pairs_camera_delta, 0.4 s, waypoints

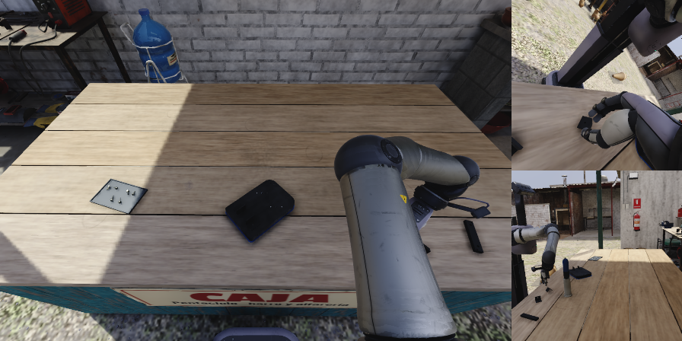R 357 169 559, 1 65 76, -80 46 -39, 20, tips 13 23 104, 20 55 105, 5 56 105, -9 34 55. Base. Head 0 50. Camera 604, 0 -64 -77

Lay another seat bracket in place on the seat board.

position x=+0 y=+0 z=+0 rotation rx=+0.0 ry=+0.0 rz=+0.0 grip=+1 thumb thumb_x=+0 thumb_y=-1 thumb_z=+0 index index_x=+0 index_y=+0 index_z=+0 middle middle_x=+0 middle_y=+0 middle_z=+0 ring ring_x=+0 ring_y=+0 ring_z=+0 | base forward=+0 left=-60 turn_left=+0.2
